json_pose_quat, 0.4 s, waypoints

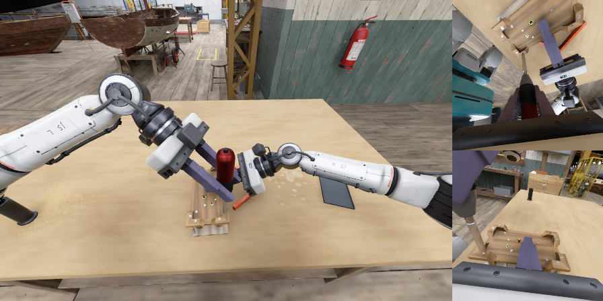R 445 42 847, -4 89 -46, 100 5 0, 0. L 353 -19 980, -25 -67 -70, 94 -35 1, 36. Base. Camera 152 -3 1277, 73 -2 -68, -3 -100 0
{"right": {"position": [0.445, 0.042, 0.847], "rotation": [0.377, -0.587, -0.620, -0.360], "gripper": 0.000}, "left": {"position": [0.353, -0.019, 0.980], "rotation": [0.223, 0.759, 0.523, -0.317], "gripper": 0.036}, "base": [0.000, 0.000, 0.000]}

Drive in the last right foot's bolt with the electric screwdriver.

{"right": {"position": [0.445, 0.042, 0.841], "rotation": [0.374, -0.589, -0.621, -0.357]}, "left": {"position": [0.349, -0.017, 0.978], "rotation": [0.187, 0.813, 0.433, -0.342], "gripper": 0.000}}
